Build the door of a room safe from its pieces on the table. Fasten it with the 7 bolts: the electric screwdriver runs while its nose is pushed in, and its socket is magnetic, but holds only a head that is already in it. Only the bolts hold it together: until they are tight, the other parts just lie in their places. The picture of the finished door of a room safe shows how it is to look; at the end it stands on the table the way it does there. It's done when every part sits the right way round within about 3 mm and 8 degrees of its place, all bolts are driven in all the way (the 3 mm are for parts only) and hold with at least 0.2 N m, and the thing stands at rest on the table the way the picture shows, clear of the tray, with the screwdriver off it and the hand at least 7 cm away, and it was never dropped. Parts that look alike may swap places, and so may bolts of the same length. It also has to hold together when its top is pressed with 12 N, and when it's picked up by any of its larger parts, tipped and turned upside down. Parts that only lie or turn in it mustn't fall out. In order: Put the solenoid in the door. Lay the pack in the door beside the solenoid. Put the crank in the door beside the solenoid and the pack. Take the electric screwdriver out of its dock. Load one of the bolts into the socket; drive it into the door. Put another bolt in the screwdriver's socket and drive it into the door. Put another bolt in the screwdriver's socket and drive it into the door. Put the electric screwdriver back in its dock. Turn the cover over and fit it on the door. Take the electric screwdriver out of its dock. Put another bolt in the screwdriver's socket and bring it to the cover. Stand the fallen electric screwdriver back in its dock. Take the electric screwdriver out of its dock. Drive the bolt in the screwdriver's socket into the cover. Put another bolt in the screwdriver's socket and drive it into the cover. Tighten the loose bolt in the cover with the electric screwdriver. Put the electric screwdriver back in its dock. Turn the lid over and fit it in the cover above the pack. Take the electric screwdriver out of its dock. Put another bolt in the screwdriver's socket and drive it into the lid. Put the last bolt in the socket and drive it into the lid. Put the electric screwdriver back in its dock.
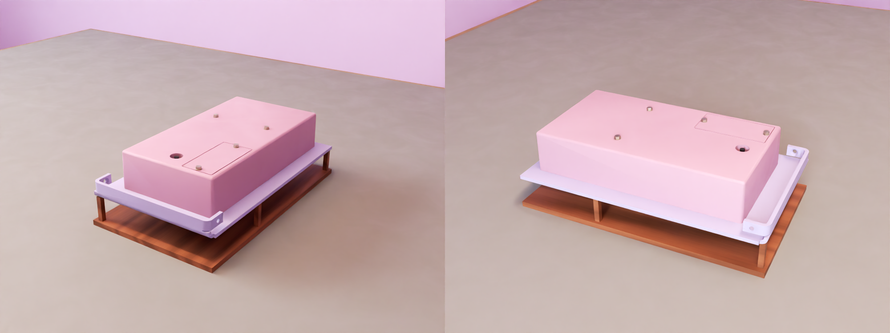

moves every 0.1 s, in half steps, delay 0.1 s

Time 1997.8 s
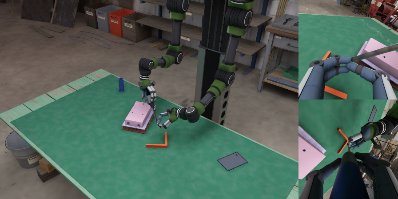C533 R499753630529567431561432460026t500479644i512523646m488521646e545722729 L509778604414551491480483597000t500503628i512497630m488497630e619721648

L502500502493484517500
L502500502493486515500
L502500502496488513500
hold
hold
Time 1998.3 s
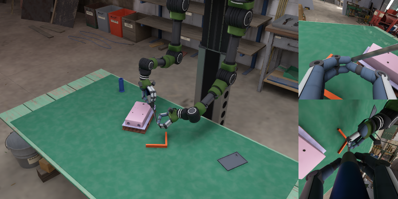C533 R499753630529567431561432460026t500479644i512523646m488521646e545722729 L509778604411541481473485595000t500503628i512497630m488497630e622721651

L502498500
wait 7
L502500500
hold
hold
L502500500
hold
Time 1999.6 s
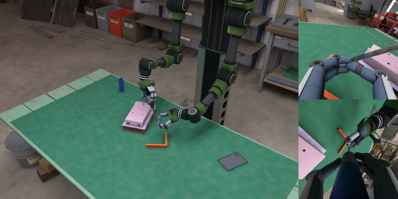C533 R499753630529566431561432460026t500479644i512523646m488521646e545722729 L509778603411540480472484595000t500503628i512497630m488497630e622721651

hold
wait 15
L502500500
Lt500500499i500500499m500500499
Lt500505501i500495500m500496500
Lt500509501i500492500m500492500
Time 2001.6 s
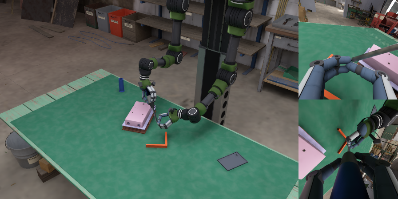C533 R499753630529567431561432460026t500479644i512523646m488521646e545722729 L510778603411540480472484595000t500504628i512497630m488496630e622721651

L502498502500500502500i500492500m500492500
Lt500506501i500494500
hold
hold
hold
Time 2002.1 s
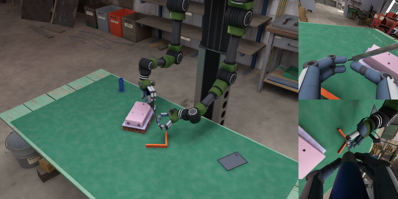C533 R499753630529566431561432460026t500479644i512523646m488521646e545722729 L510778603410539480472484595009t500513629i512487630m488488630e622721651

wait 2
L518498503500498498500
L541496507
R498490512504498503500 L571494498506492491500
R493478525507494505500 L595494482513484484500
R484468542516488511500 L610496463520478477500
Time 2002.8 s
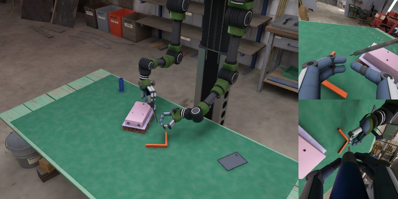C533 R499752631529568432562433460026t500479644i512523646m488521646e545722729 L518778603413543478468483593009t500513630i512487630m488488630e627722656

R476462557524484516500 L619498450523474472500
R470464566531478522500 L620498442526472470500
R467464571536476525500 L618498440526472468500
R464466575538474527500 L619498436526472468500
R464466577538474527500 L617498434526472468500
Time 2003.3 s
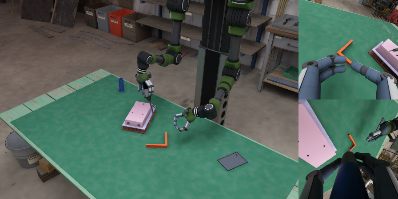C533 R492745645526584453578453458026t500479644i512523646m488521646e543721726 L543778591429565473447476581009t500513630i512487630m488488630e632721664

R464468579538474527500 L618498432526470468500
R466472579540474527500 L616498429526470468500
R465474581540474527500 L616498429524470468500
R465476581540474527500 L618498430524472468500
R467478582538474527500 L620498430524472468500
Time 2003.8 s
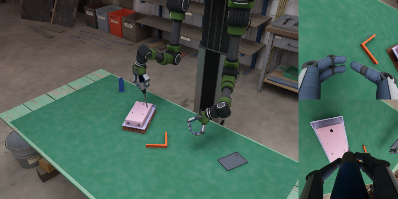C533 R486741660517596478590476463026t500479644i512523646m488521646e542721725 L564778579448581474429476567009t500513630i512487630m488488630e630722663

R470482578538474527500 L620496430526472468500
R473490572536476525500 L620496430526472468500
R477502563533478522500 L618496430526470468500
R482516546524484516500t500519492 L616496429526472466500
R489526527514490511500 L614498429526472466500
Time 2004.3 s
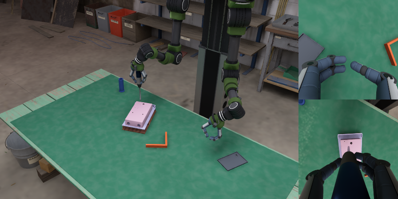C533 R479741674502600502597499475026t500479644i512523646m488521646e545722728 L590778564472595483413483546009t500513630i512487630m488488630e628722653

R496524513 L613498427526472466500
L613500427524472468500
L605500435524474470500
R502500502 L593500445521478473500
L574500458516482478500
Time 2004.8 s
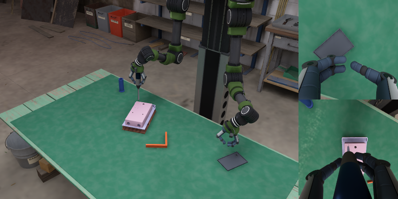C533 R479744675500600505597501477026t500479644i512523646m488521646e546722730 L609779552492600495405494530009t500513630i512487630m488488630e629719636

R502498502 L556498471511486484500
L535498484
L519498493503496494500
L509498497
hold
